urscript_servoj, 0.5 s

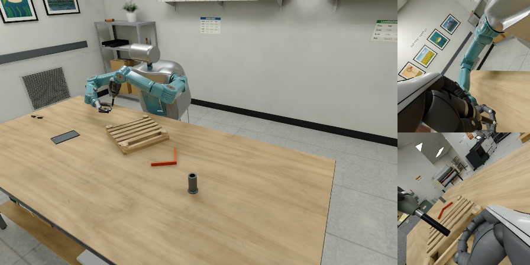R joints 83 65 -77 114 147 -35 16, 477 -97 109, -50 85 -16, 86 46 -21, 0, tips 18 40 106, 19 52 108, 7 45 62. L joints 113 25 -67 97 122 -64 -39, 479 -46 236, 5 -35 -94, 33 89 -31, 25, tips 18 -27 124, 24 -67 124, 6 -67 124. Torso joints 109. Base. Camera 1487 1180 761, -75 -45 -49, -50 87 -2
servoj([1.4481, 1.1370, -1.3353, 1.9903, 2.5703, -0.6173, 0.2836]) # right
rq_move(255) # right
set_thumb([0.018, 0.040, 0.106]) # right
set_index([0.019, 0.052, 0.108]) # right
set_middle([0.007, 0.045, 0.062]) # right
servoj([1.9684, 0.4430, -1.1610, 1.7011, 2.1224, -1.1115, -0.6761]) # left
rq_move(188) # left
set_thumb([0.018, -0.027, 0.124]) # left
set_index([0.024, -0.067, 0.124]) # left
set_middle([0.006, -0.067, 0.124]) # left
set_torso([0.109])
set_base([0.000, 0.000, 0.0000])

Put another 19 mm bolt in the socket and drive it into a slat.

set_thumb([0.019, 0.044, 0.104]) # right
set_index([0.020, 0.048, 0.105]) # right
set_middle([0.007, 0.045, 0.063]) # right
servoj([1.9904, 0.4350, -1.1435, 1.6756, 2.1374, -1.1389, -0.6704]) # left
rq_move(228) # left
set_thumb([0.021, -0.059, 0.111]) # left
set_index([0.021, -0.049, 0.118]) # left
set_middle([0.005, -0.053, 0.118]) # left
